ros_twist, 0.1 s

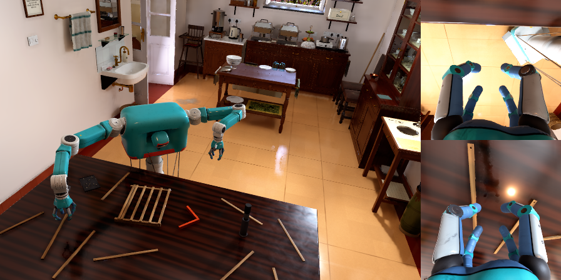R 490 -627 872, 0 0 -100, 92 39 0, 50, tips 0 -32 123, 32 0 123, 0 32 123, -32 0 123. L 323 326 930, 0 0 -100, 9 -100 0, 49, tips 0 32 123, 31 0 123, 0 -31 123, -31 0 123. Base. Camera 1882 -599 2069, -76 42 -49, 44 89 8

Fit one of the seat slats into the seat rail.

right_twist: {linear: {x: -0.128, y: -0.077, z: 0.001}, angular: {x: 0.00, y: -0.03, z: -0.19}}
right_gripper: {position: 0.050}
right_thumb: {thumb_x: 0.000, thumb_y: 0.000, thumb_z: 0.000}
right_index: {index_x: 0.000, index_y: 0.000, index_z: 0.000}
right_middle: {middle_x: 0.000, middle_y: 0.000, middle_z: 0.000}
right_ring: {ring_x: 0.000, ring_y: 0.000, ring_z: 0.000}
left_twist: {linear: {x: 0.065, y: -0.053, z: -0.001}, angular: {x: 0.00, y: 0.00, z: -0.17}}
left_gripper: {position: 0.049}
left_thumb: {thumb_x: 0.000, thumb_y: 0.000, thumb_z: 0.000}
left_index: {index_x: 0.000, index_y: 0.000, index_z: 0.000}
left_middle: {middle_x: 0.000, middle_y: 0.000, middle_z: 0.000}
left_ring: {ring_x: 0.000, ring_y: 0.000, ring_z: 0.000}
cmd_vel: {linear: {x: 0.010, y: -0.005}, angular: {z: 0.10}}
